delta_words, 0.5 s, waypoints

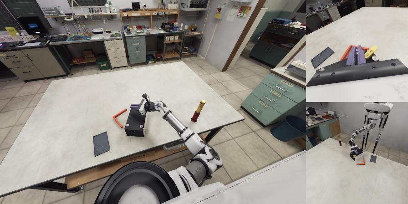R -152 578 503, -90 33 30, 31 -1 95, 6. Base. Head -17 47. Camera 720, 0 73 69, 100 0 0

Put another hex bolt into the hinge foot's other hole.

R right 7 down 6 away 19 close 6 E501500
